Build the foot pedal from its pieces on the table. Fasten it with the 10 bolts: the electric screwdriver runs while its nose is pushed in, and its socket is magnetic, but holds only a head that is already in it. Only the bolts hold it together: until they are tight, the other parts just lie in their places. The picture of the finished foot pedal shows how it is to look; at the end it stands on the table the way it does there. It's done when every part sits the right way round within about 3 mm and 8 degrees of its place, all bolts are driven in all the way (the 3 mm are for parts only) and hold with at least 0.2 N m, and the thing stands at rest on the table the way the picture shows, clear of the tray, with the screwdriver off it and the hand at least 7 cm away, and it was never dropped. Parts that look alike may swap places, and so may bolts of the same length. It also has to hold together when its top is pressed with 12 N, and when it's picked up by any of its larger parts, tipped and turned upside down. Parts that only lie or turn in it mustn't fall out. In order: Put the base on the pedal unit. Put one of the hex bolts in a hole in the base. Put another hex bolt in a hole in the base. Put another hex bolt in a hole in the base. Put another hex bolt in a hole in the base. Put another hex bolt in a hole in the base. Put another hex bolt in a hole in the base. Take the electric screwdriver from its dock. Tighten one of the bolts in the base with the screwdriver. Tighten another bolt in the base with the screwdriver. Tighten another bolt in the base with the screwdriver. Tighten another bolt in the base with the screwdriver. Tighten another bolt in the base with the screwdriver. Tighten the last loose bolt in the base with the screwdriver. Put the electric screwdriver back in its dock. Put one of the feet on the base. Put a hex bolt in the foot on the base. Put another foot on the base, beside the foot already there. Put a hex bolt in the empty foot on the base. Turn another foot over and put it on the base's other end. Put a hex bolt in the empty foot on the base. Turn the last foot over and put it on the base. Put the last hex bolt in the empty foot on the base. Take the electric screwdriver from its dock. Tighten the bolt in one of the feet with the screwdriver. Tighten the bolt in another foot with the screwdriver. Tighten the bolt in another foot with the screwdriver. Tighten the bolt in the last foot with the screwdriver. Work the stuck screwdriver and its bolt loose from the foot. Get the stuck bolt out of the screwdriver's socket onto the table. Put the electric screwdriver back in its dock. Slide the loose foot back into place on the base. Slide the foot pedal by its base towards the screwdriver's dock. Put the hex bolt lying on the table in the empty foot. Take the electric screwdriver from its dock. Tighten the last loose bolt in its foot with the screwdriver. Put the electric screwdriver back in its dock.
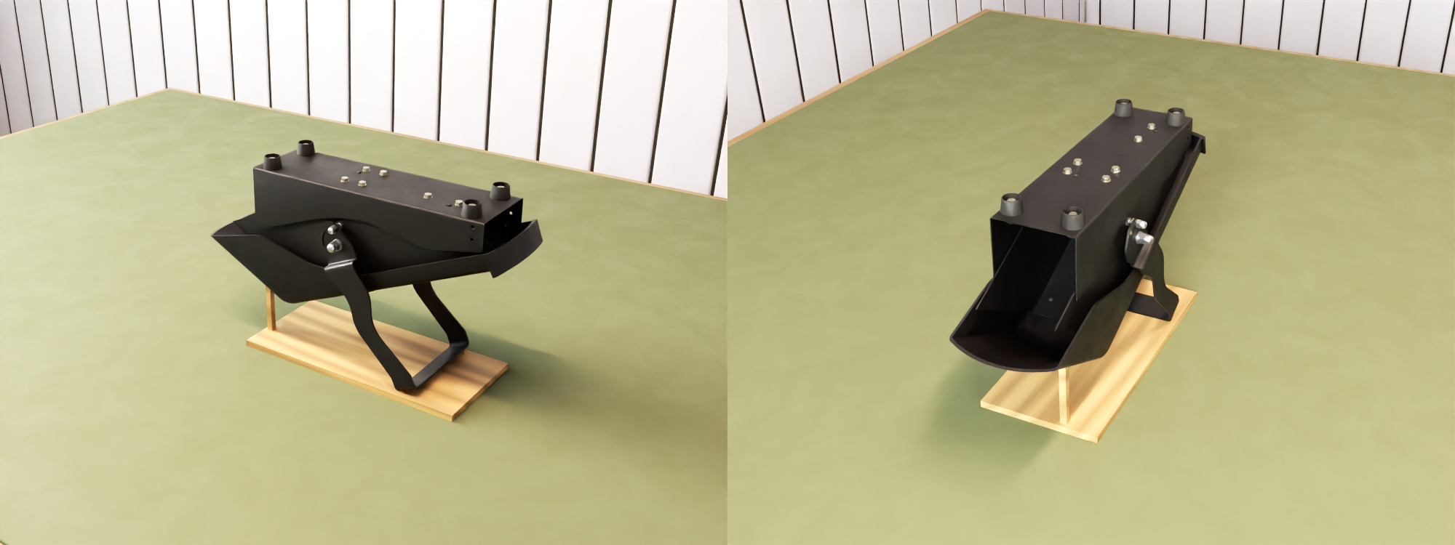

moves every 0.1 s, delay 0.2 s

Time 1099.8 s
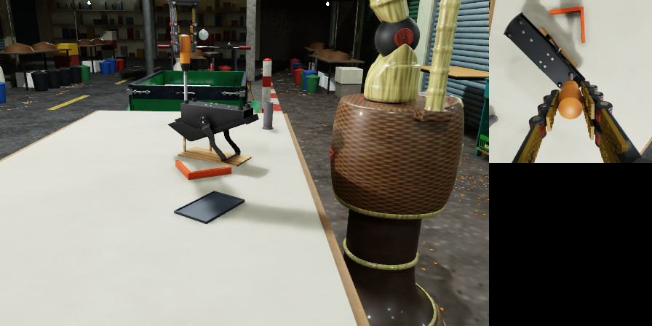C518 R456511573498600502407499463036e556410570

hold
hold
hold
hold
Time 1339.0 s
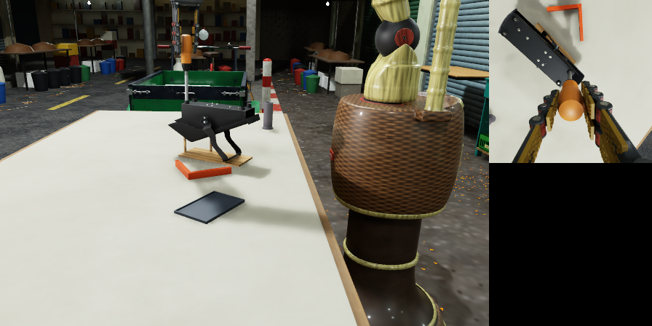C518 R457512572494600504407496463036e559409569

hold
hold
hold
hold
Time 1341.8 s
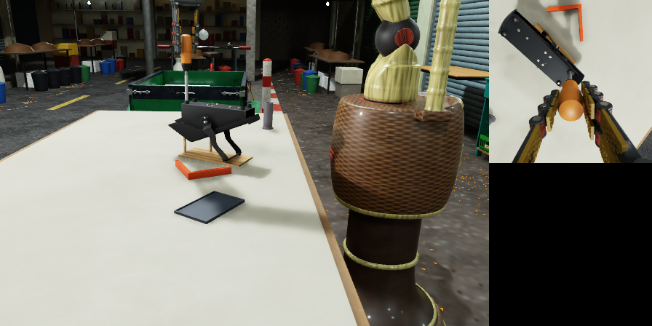C518 R457512572494600504407496463036e559409569

hold
hold
hold
hold
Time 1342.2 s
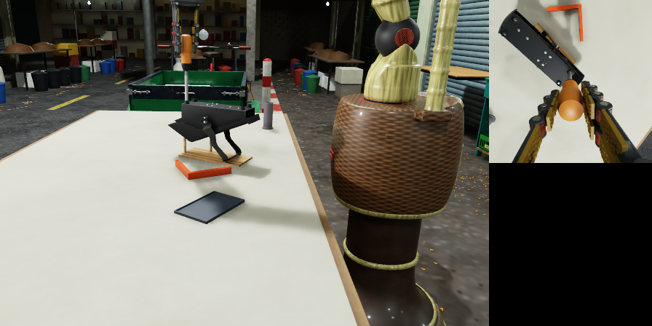C518 R457512572494600504407496463036e559409569

hold
hold
hold
hold
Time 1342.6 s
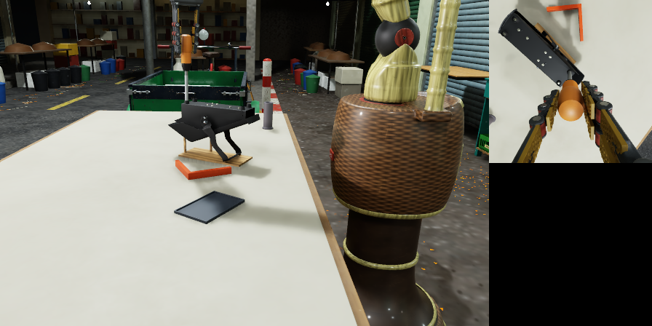C518 R457512572493600504407496463036e559409569

hold
hold
hold
hold
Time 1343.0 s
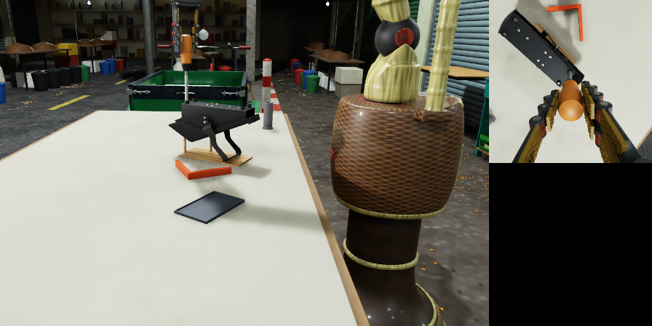C518 R457512572494600504407496463036e559409569

hold
hold
hold
hold
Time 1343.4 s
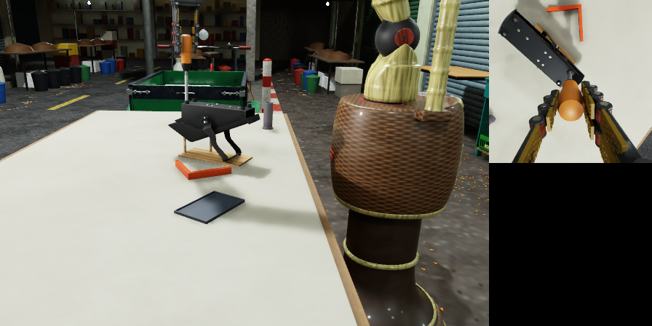C518 R457512572494600504407496463036e559409569

hold
hold
hold
hold
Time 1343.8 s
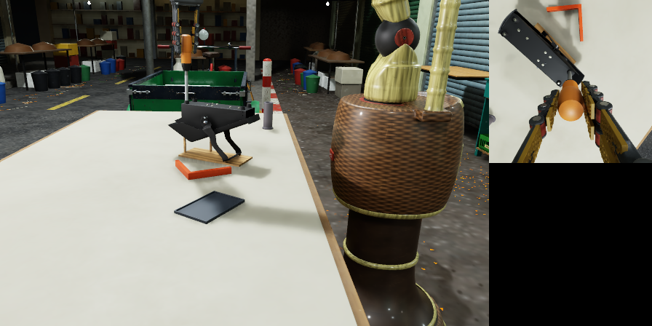C518 R457512572494600504407496463036e559409569

hold
hold
hold
hold
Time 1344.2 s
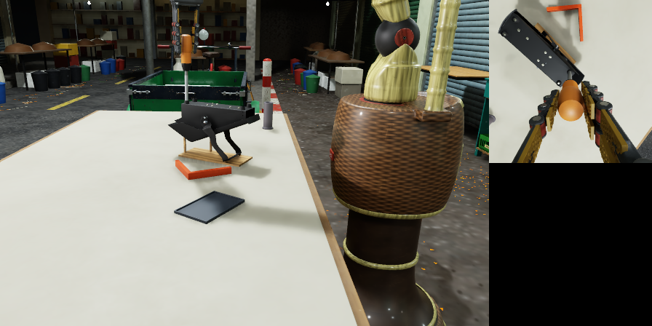C518 R457512572494600504407496463036e559409569

hold
hold
hold
hold
